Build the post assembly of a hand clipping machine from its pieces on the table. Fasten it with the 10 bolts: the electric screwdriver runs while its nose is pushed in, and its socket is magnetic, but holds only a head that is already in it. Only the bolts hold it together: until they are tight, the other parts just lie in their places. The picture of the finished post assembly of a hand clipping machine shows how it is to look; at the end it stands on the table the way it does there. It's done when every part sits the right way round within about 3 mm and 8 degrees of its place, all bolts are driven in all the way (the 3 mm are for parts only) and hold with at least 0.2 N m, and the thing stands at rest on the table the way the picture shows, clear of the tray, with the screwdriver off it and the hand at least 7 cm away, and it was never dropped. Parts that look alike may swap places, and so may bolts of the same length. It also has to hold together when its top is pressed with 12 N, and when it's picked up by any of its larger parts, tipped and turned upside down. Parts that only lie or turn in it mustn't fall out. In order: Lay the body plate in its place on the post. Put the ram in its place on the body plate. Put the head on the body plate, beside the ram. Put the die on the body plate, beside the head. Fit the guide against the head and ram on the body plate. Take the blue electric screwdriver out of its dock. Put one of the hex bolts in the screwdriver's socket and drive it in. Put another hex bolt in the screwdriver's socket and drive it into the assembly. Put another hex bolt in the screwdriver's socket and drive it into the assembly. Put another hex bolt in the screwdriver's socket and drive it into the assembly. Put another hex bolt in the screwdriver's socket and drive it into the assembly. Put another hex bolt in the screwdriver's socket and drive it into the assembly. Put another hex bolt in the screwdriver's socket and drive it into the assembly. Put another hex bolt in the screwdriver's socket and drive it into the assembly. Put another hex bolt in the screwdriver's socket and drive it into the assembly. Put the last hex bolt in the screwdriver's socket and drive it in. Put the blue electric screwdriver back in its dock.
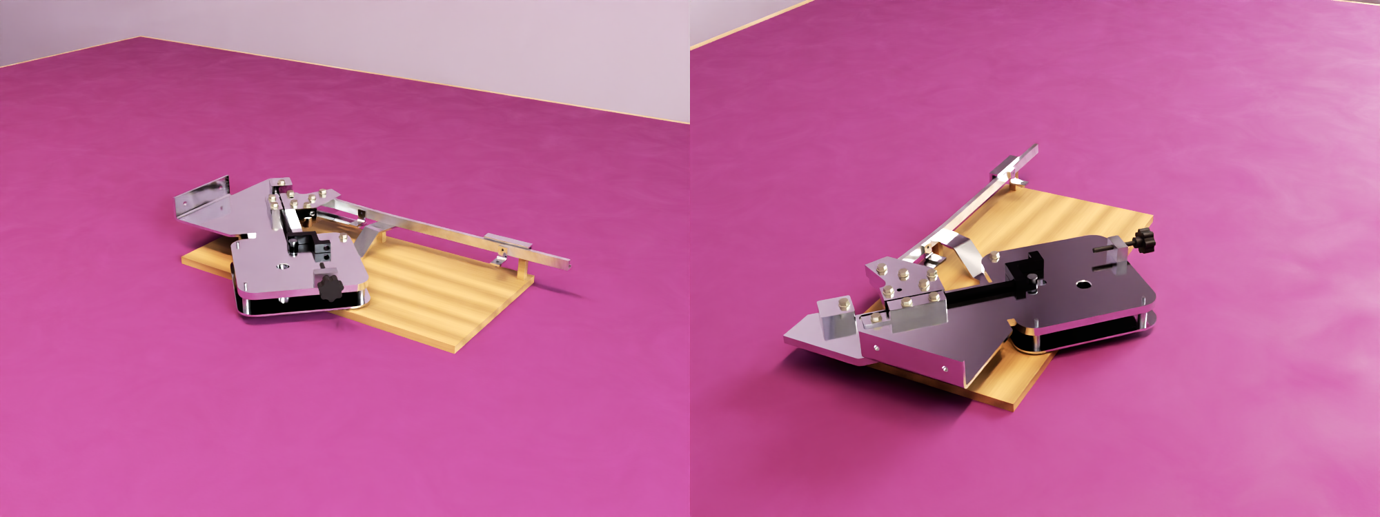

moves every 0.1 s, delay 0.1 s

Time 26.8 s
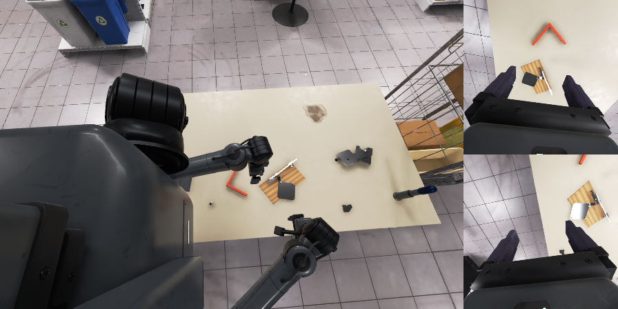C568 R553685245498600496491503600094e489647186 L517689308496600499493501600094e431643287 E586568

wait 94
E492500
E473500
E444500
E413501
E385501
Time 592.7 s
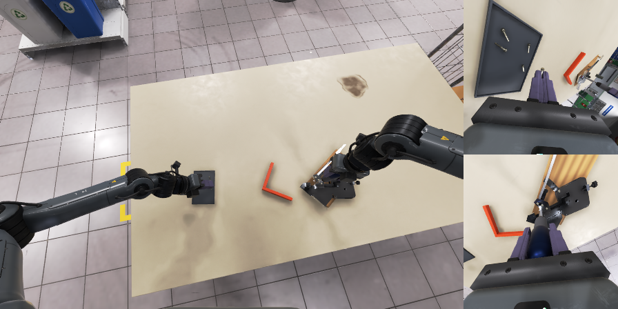C569 R587663295498600503597503476035e633562247 L476693293564574522572433518002e375606246 E500569

L506498503527520492500
L506498502528519492500
R500503499 L506498502529517493500
L506497502530516493500
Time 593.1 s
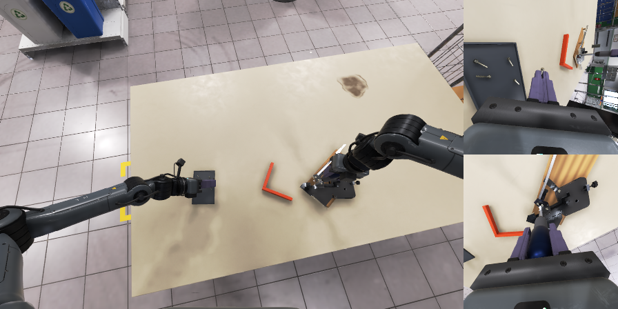C569 R587664295498600503597503476035e632562247 L480692293579555525561428467002e375608244 E500569

L506497503531515493500e507507502
L506497503531513493500
L506497503532511494500
L505497502532509494500
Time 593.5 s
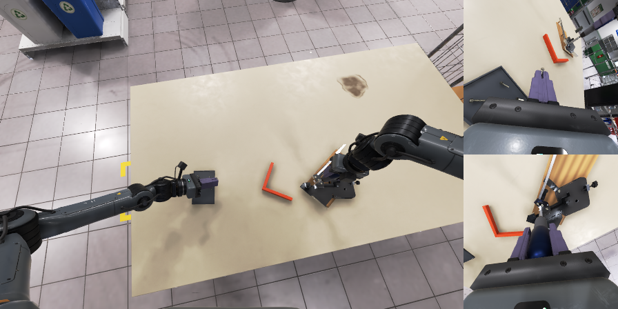C569 R587664295498600503597503476035e632562247 L482690294590534527542448425002e377611244 E500569

L505496502533507494500
L508499502530506495500
L515504504524504496500
L518507506515502497500
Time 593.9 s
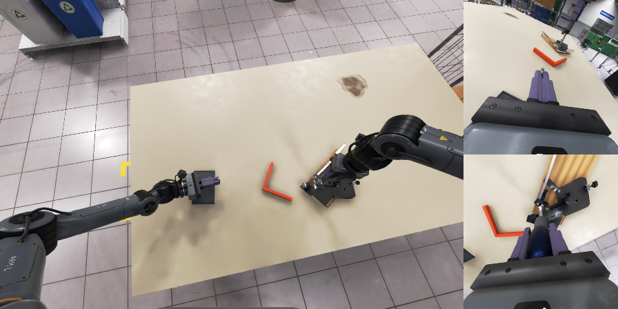C569 R587664295498600503597503476035e633562247 L485690294595513527529487405002e383618244 E500569

L516508505506500498500
L510507503
L504504501500500501500
hold
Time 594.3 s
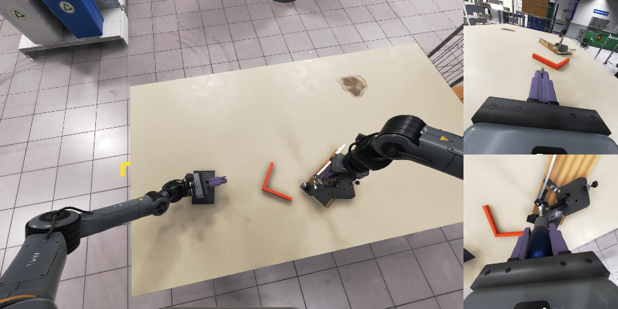C569 R587664295498600503597503476035e632562247 L492693295596506527527499404002e391624245 E500569

hold
hold
hold
hold
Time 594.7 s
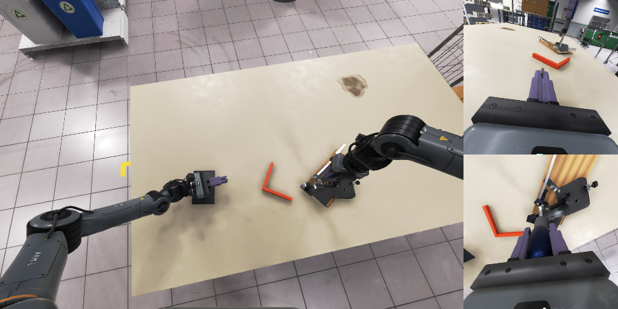C569 R587664295498600503597503476035e632562247 L492693296596506527527500404002e391624245 E500569

hold
hold
hold
hold
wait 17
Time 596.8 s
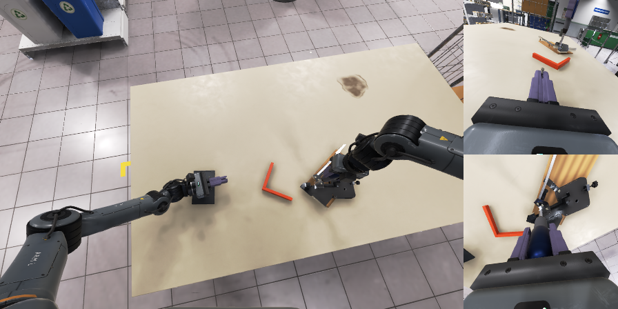C569 R587664295498600503597503476035e633562247 L492693296596507527527500404002e391624245 E500569

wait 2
R500501499
R500498499
R500496499
R500494500
R500492501
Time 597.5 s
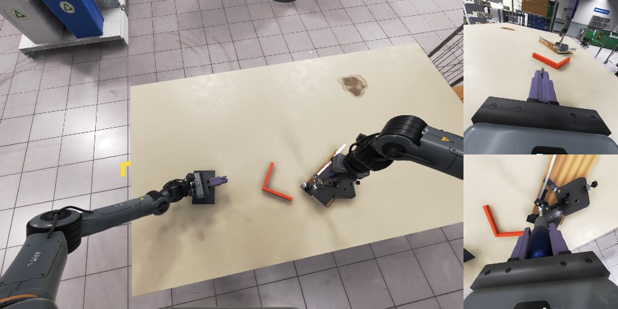C569 R587663295498600504597503476035e633562247 L492693295596507527527500404002e391624245 E500569

hold
hold
L500500500
hold
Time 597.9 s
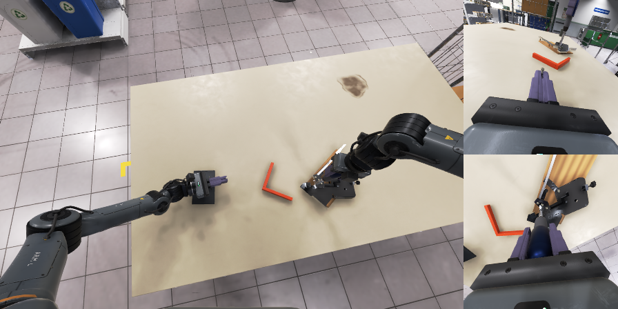C569 R587662295498600504597503476035e633561246 L492693296596507527527500404002e391624245 E500569

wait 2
R500501500
R500502500
R500503500
R501503500
R501503500
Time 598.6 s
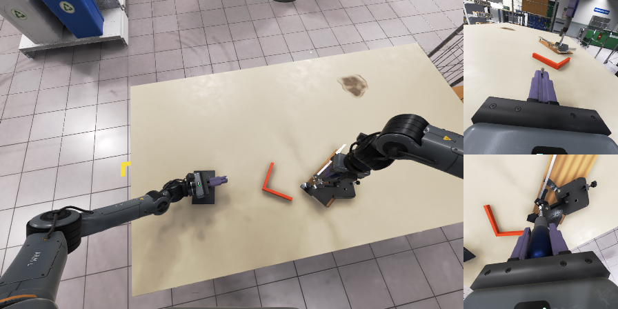C569 R586663295498600504597503476035e633562247 L492693296596507527527500404002e391624245 E500569

hold
R500501500
R500503500
hold
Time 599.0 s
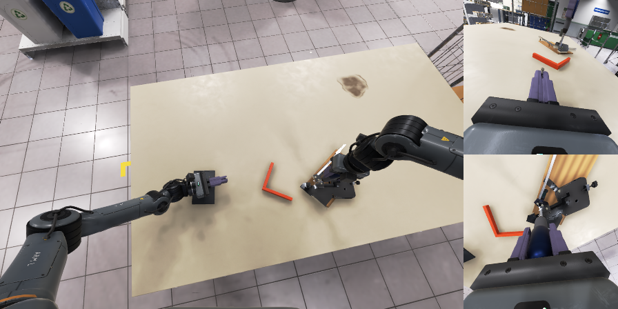C569 R587664295498600504597503476035e633562247 L492693296596507527527500404002e391624245 E500569

hold
R500503500
hold
hold
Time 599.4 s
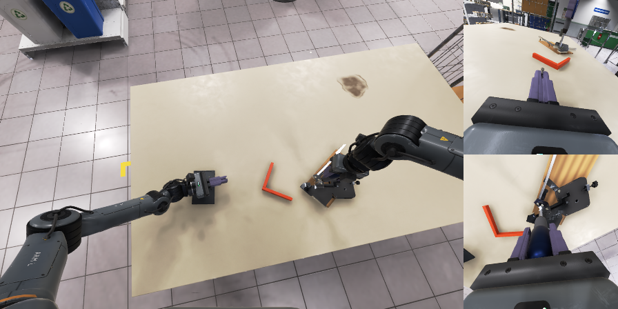C569 R587664295498600503597503476035e633562247 L492693296596507527527500404002e391624245 E500569

hold
R500502499
hold
Re505526490
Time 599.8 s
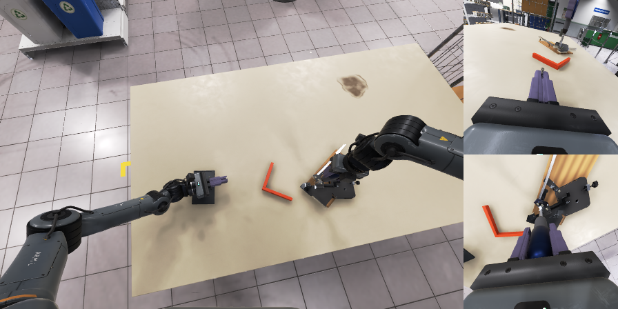C569 R587664295498600503597503476035e633562247 L492693296596506527527500404002e391624245 E500569

hold
hold
hold
hold
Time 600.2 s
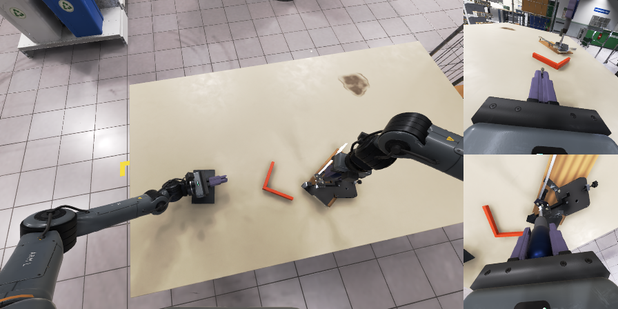C569 R587661295498600504597503476035e634566245 L492690295596507527527500404002e389622246 E500569

hold
hold
hold
hold
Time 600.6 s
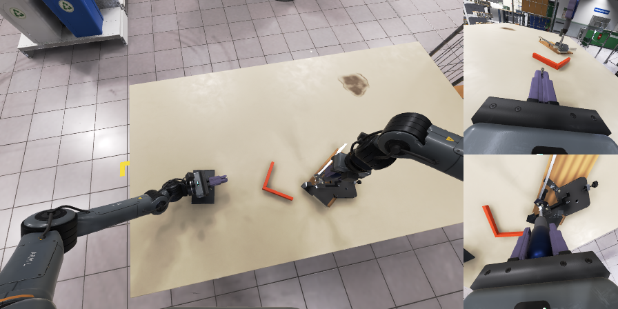C569 R587662295498600504597503476035e634566245 L492691296596507527527500404002e389622246 E500569

hold
hold
hold
hold
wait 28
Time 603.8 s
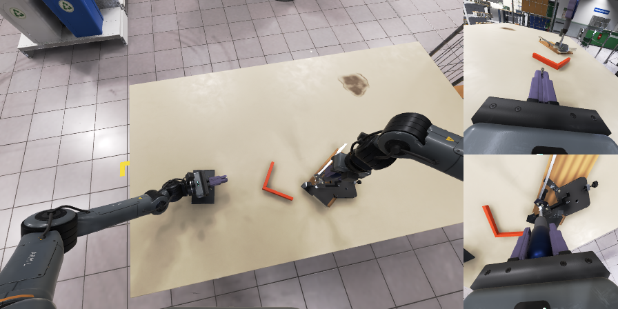C569 R587662295498600504597503476035e634566245 L492691296596507527527500404002e389622246 E500569

hold
hold
hold
R500503500
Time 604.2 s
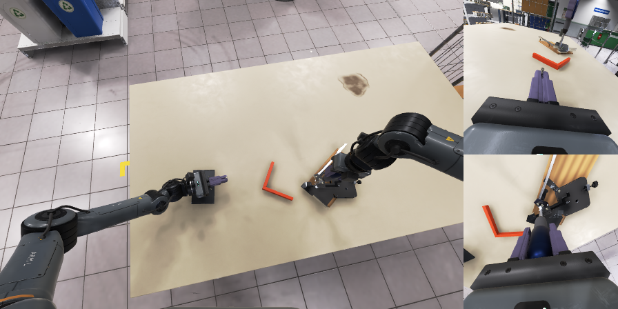C569 R587662295498600504597503476035e634566245 L492691296596507527527500404002e389622246 E500569

R500504500
hold
hold
R500503499
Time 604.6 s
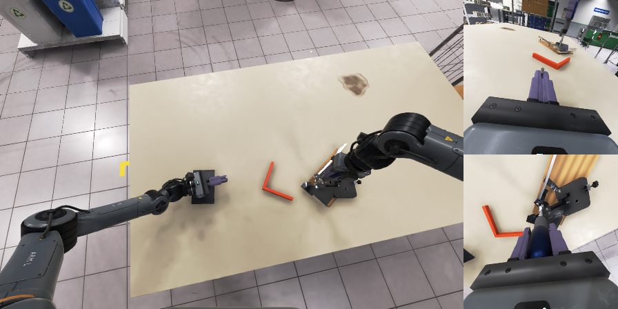C569 R587662295498600503597503476035e634566245 L492691296596507527527500404002e389622246 E500569

R500504499
hold
hold
hold
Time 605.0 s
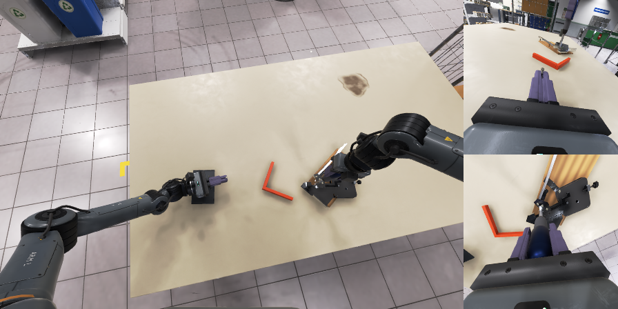C569 R587662295498600503597503476035e634566245 L492691296596507527527500404002e389622246 E500569

R500504499
R500505499
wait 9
Re503531491
hold
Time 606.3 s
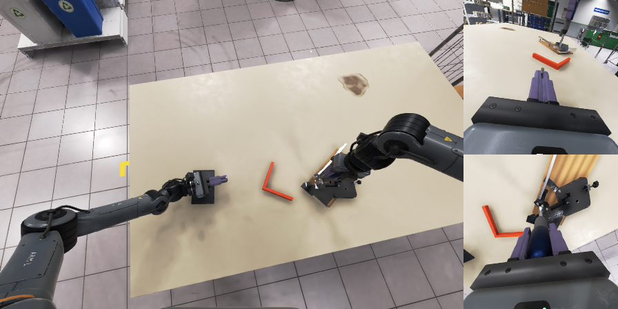C569 R587662295498600503597503476035e634566245 L492691296596506527527500404002e389622246 E500569

hold
hold
hold
hold
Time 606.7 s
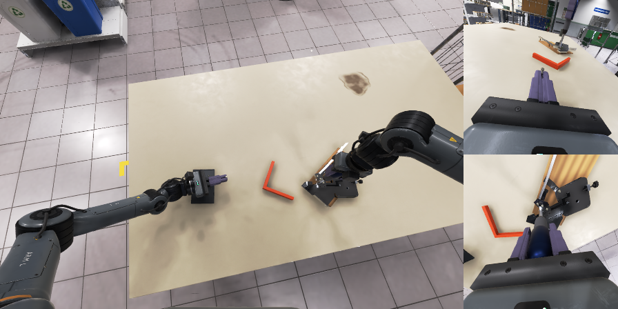C569 R587660295498600503597503476035e635572243 L492688296596507527527500404002e388621246 E500569

hold
hold
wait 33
R500502500
R499497500
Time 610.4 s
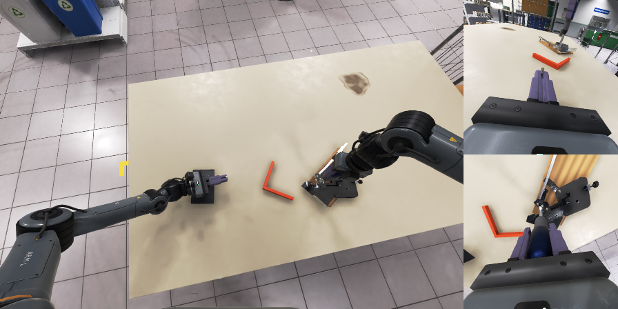C569 R587660295498600503597503476035e635572243 L492688296596506527527500404002e388621246 E500569

R500491500e501492499
R501484500
R497476501e501482501
R487472501500498501500e497478508
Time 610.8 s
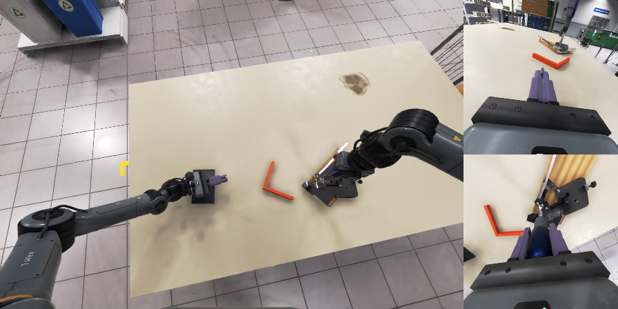C569 R587657295498600504597503476035e635570242 L492689295596507526527500404002e389621246 E500569

R474475501500496500500e491477517 Le498502500
R462486500500494500500e483477527
R456494500500493500500e476476533
R453493503500492500500e471476536
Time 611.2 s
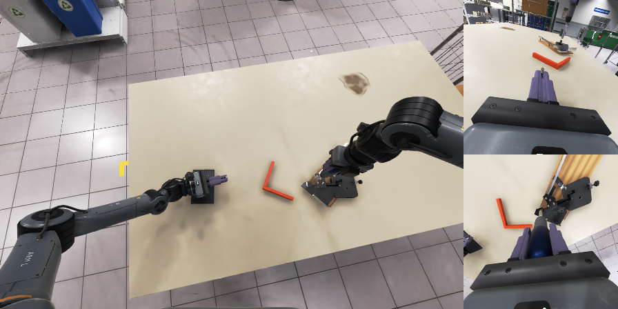C569 R576647295498600504598503481035e631559249 L492688295596507527527500404002e388621246 E500569

R454494503500493500500
R453495500500493500500e468486532
R453495499499492501500e464482531
R453494502500492500500
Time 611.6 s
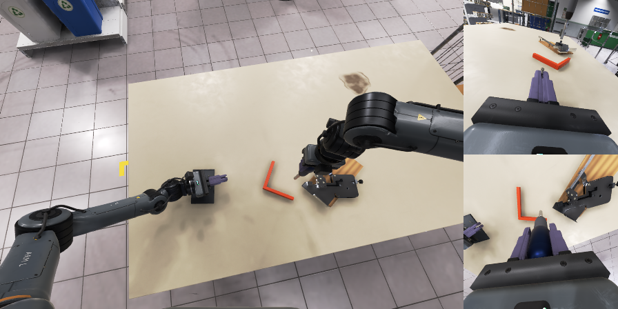C569 R555645296497600503600503492035e618551265 L492688296596506527527500404002e388621246 E500569

R452494503500493500500
R453494500500493501500e461495523
R455494500500493501500
R458495501500493500500
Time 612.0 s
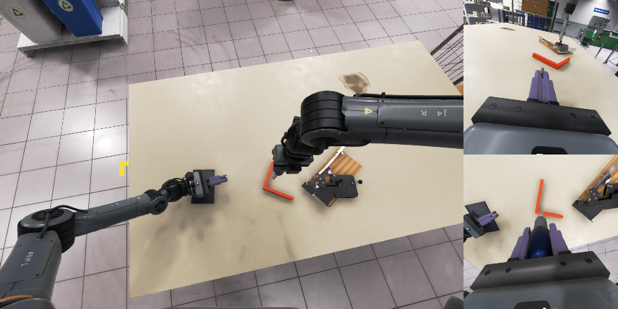C569 R534643296497600503600503504035e601548277 L492689296596506527527500404002e388621246 E500569

R457496501500493500500
R455497501500492500500
R453497501500492500500e456497512
R453495502500493501500
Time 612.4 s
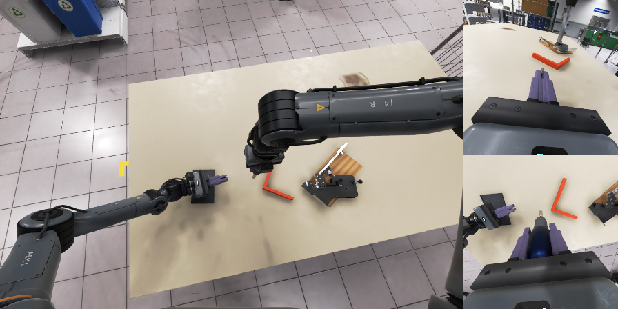C569 R515642296497600502599503515035e583547284 L492689296596506527527500404002e388621246 E500569

R456496502501493501500
R461501501501494500500
R472506500500495500500
R488509500
